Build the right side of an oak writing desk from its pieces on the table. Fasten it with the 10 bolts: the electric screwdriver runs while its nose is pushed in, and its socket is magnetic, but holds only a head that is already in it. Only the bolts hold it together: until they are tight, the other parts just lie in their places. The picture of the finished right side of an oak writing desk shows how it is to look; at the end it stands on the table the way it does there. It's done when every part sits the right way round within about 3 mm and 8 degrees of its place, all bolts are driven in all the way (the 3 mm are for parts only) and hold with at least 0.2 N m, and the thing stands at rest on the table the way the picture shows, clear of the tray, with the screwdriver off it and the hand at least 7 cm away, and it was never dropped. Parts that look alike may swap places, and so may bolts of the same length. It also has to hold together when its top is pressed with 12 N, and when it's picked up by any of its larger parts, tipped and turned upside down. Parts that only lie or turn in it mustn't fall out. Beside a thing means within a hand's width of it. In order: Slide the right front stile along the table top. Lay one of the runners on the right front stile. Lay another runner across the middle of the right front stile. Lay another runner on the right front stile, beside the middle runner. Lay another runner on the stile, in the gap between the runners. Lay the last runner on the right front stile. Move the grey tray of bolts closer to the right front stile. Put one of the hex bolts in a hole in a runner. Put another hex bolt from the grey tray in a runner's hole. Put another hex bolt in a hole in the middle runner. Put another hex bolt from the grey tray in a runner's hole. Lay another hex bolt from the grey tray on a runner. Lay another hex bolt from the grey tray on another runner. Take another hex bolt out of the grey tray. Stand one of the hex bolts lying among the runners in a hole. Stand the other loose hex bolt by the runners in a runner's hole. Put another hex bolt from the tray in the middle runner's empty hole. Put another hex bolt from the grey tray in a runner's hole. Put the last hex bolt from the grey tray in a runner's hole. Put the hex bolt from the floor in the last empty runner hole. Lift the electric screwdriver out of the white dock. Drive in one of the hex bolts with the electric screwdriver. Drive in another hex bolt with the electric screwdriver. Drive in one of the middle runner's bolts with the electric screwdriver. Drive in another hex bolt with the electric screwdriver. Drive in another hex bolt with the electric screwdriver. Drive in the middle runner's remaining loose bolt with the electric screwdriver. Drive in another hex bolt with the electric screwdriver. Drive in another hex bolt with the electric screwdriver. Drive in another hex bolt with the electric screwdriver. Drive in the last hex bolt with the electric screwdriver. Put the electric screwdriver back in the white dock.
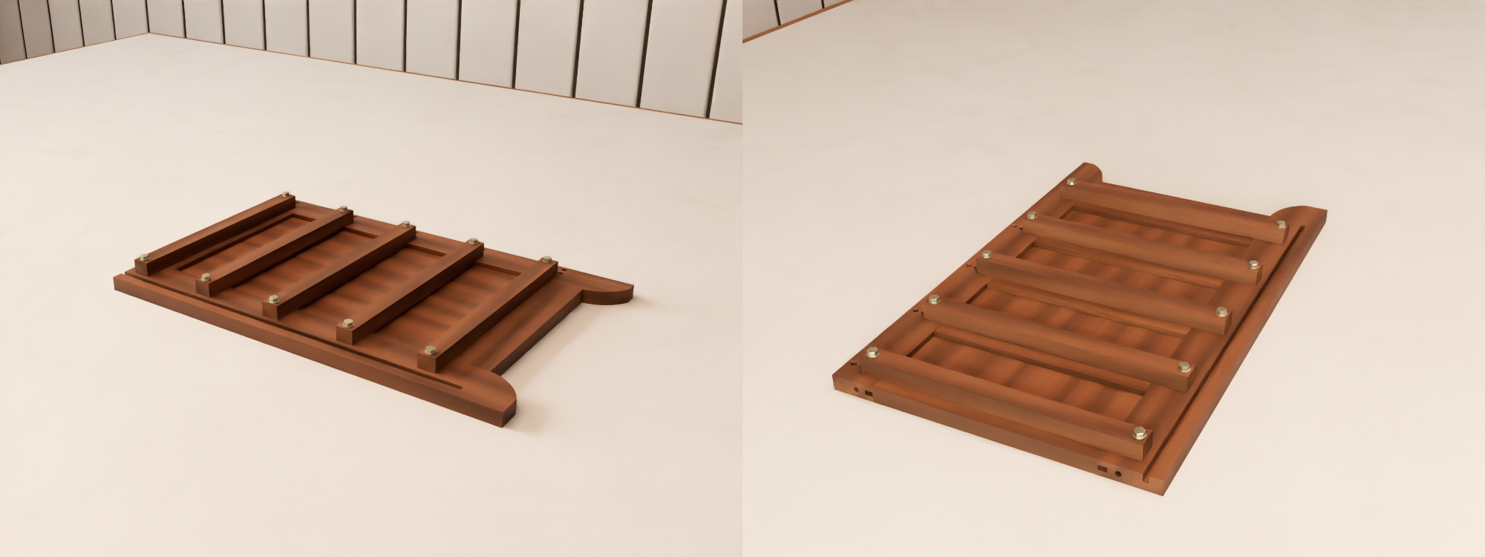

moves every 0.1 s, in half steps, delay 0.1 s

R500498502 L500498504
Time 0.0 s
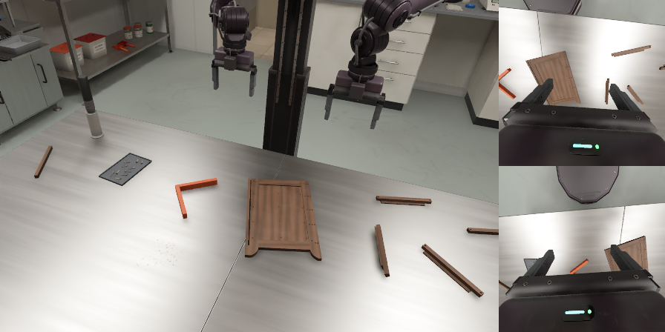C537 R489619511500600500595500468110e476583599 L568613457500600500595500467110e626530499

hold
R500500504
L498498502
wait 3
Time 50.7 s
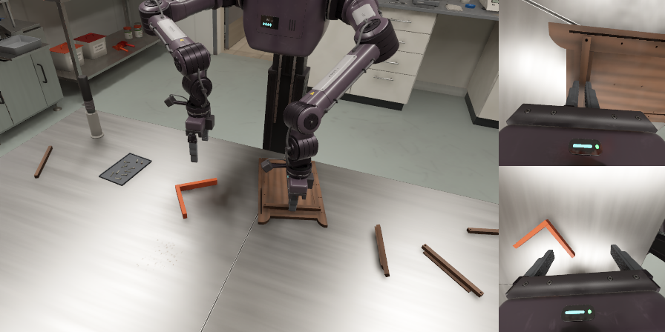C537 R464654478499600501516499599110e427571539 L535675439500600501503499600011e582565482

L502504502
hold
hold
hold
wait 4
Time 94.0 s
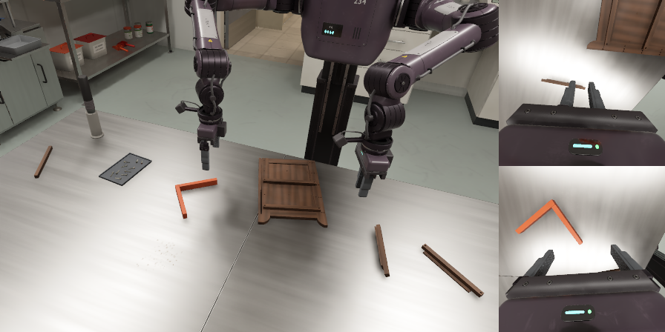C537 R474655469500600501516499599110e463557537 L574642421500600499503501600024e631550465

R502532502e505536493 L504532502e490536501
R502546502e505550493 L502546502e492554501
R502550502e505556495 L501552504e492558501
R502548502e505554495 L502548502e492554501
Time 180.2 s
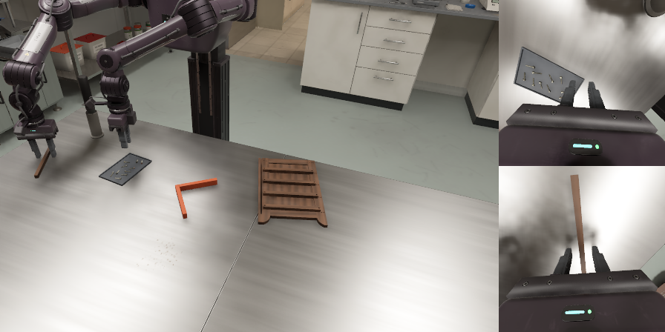C537 R331678494499600501402500482038e340578562 L398668502499600499502501600024e464563513

hold
R501496504500500500462
hold
hold
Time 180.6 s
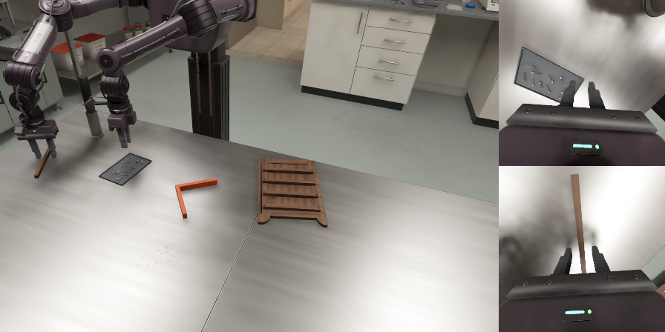C537 R331678495500600501402500482038e339578562 L398668502500600498502502600024e464563513

R504498502
hold
hold
hold
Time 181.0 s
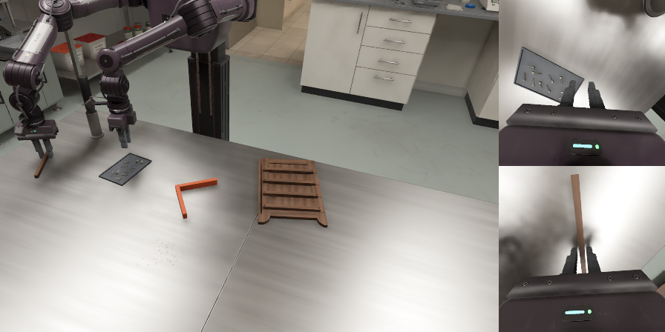C537 R331678494500600501402500482010e339578562 L398668502500600498502502600024e464563513

hold
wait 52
R502496502
R502492502
R504484502
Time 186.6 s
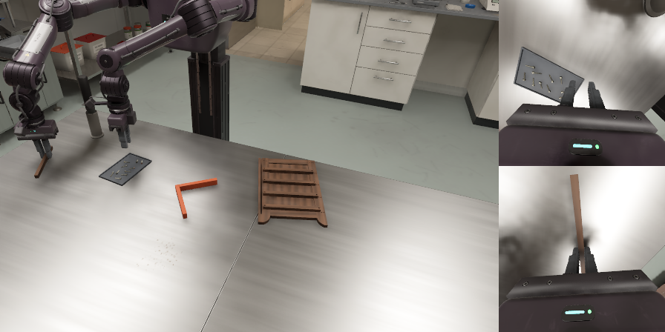C537 R331678494500600501402500482009e339578562 L398668502500600498502502600024e464563513

R510474503
R522466505500500498500
R542462505501500494500
R562462506501500490500 L504498502500498500512
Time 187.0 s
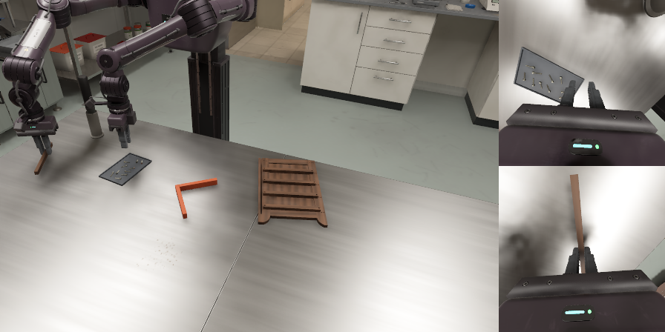C537 R333674494500600501402500482009e338575563 L398668502500600499502501600024e464563513

R584468508504500486500 L508496501500494504500
R600470508504500486500 L514492500499486510500
R607470511504500486500 L525486495500474516500
R607472511504500484500 L535480494503462525500
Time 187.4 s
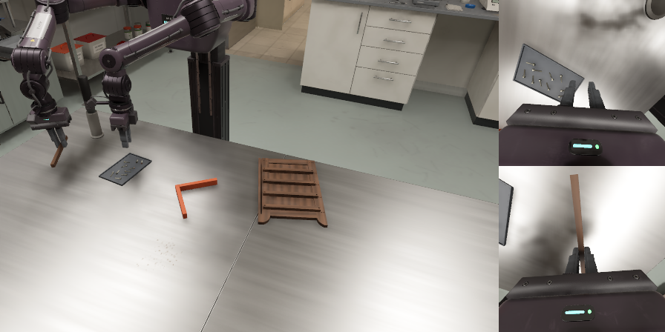C537 R349667495509600503402509482009e337572564 L399668502496600498496502600024e467563511

R607472511504500482500e514486488 L545474494504448533500
R607474511502500484500 L553468493507438539500e647516484
R605472511502498484500 L558464491513434544500
R606472507502500484500 L558460491517436544500
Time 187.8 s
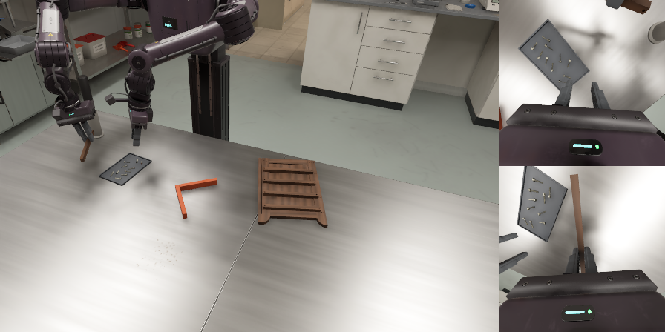C537 R373661497520598505404521483009e338569562 L408663500475597496460494591036e494565506

R604478509504500484500 L559468493523438545500
R604474509504500484500 L558466491527438546500
R604474509502500484500 L560466489533442546500
R604472509502498484500 L560464489536446549500
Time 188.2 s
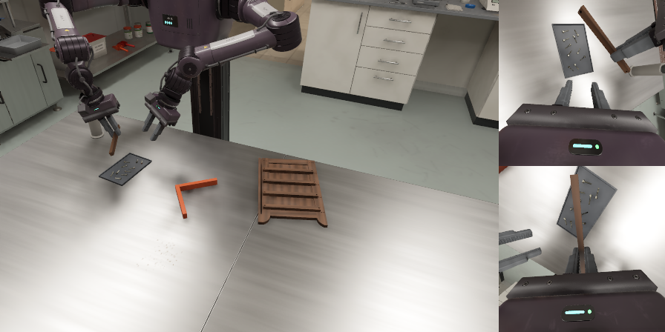C537 R396656499531595507407532483009e342570559 L421654498446584490429462559036e528571515

R602474509502498484500 L560462491538450547500
R600476508502500484500 L557462493541456545500
R586480509504500486500 L549466494537464541500
R569482509503500488500 L539474495530472534500
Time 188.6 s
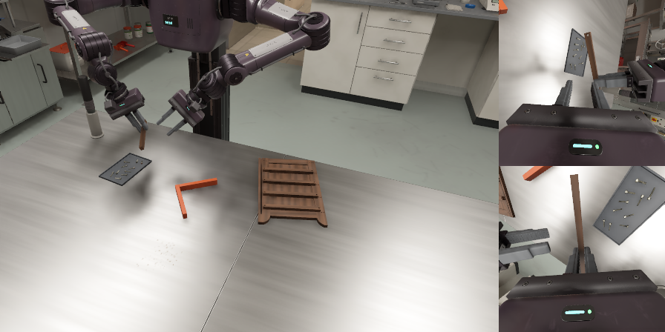C537 R419650500542590509411543483009e348573555 L434646496424564487435425515036e552574534

R548486506501500492500 L527482495521482523500
R528492505499500494500 L514490498512490514500
R512496503 L504494500505496507500
hold
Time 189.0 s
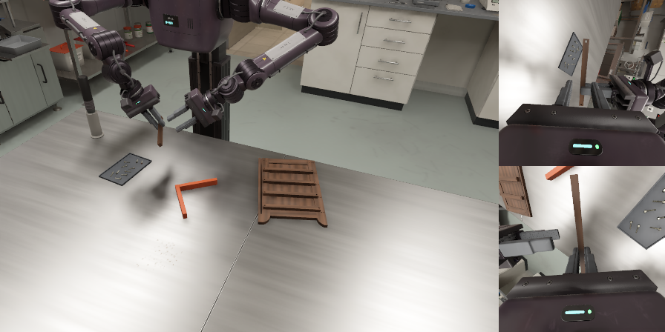C537 R431648501548587510414549484009e352574553 L441642494415551484450414492036e558574543

hold
hold
hold
hold
hold
hold
L500498502
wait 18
L492502503
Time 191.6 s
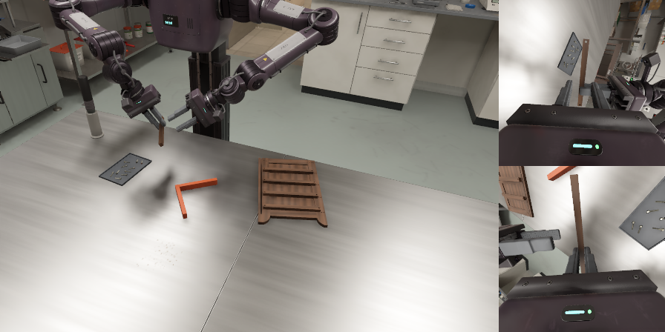C537 R431648501548587510414549484009e352575553 L441642494415550484451414491036e558574543

L484506502500498502500
L474510501
L468514500500500502500
L468514498e476508467
